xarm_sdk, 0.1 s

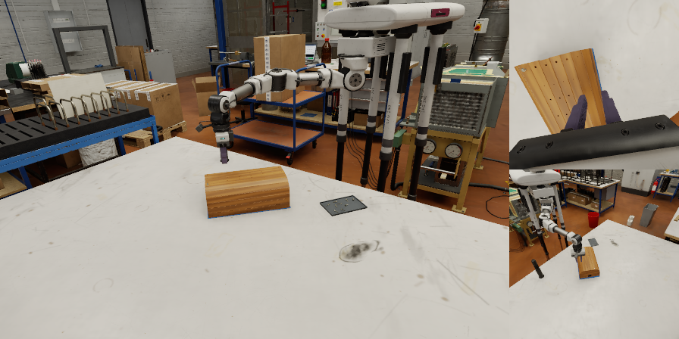R 918 -24 159, 1 0 -100, -40 -92 0, 27. Base. Camera 1428 1052 661, -47 -77 -42, -84 54 -5
arm.set_servo_cartesian([917.9, -24.1, 159.2, 179.9, -0.4, -23.6])
arm.set_gripper_position(209)
base.move(0.0, 0.0, 0.0)

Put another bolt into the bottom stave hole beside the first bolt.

arm.set_servo_cartesian([918.6, -24.1, 158.1, 179.9, -0.3, -23.6])
base.move(-22.6, 1.3, 0.0)
